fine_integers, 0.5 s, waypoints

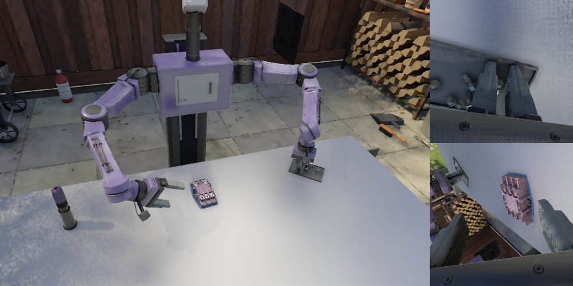R 590 -203 140, -16 82 -54, -3 -55 -83, 86. L 475 384 20, 0 0 -100, -60 -80 0, 16. Base. Camera 1320 -309 958, -74 25 -62, 29 96 4
59007,-20254,13989,-21490,-601,1921,8583,47518,38412,1993,-29806,9892,87,1578,0,0,0

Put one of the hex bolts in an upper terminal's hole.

59002,-20258,13988,-21488,-602,1922,8583,47524,38399,1945,-29805,9890,60,0,0,0,5
